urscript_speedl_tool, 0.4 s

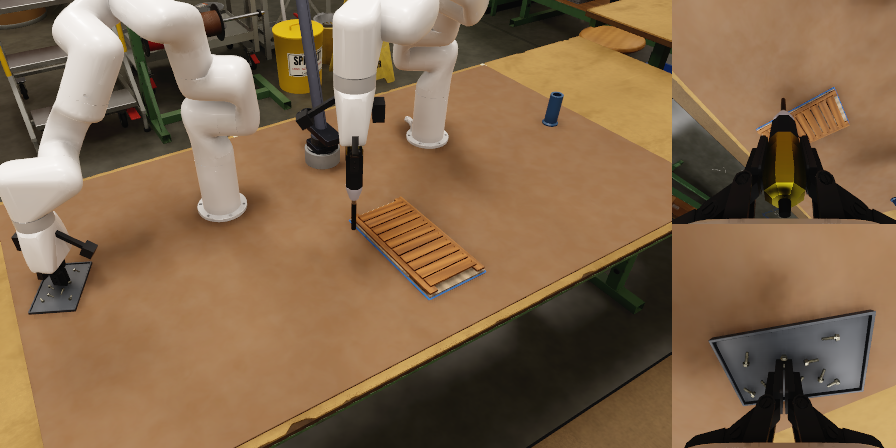R -610 872 890, 0 100 0, -9 0 -100, 2. L 31 603 941, 0 100 1, -1 -1 100, 33. Camera 900, 0 64 77, 100 1 0

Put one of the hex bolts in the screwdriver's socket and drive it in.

speedl(in_tool([0.004, -0.001, -0.136, 0.00, 0.00, 0.00]), a=5) # right
rq_move(255) # right
speedl(in_tool([0.000, 0.000, 0.000, 0.00, 0.00, 0.00]), a=5) # left
rq_move(255) # left
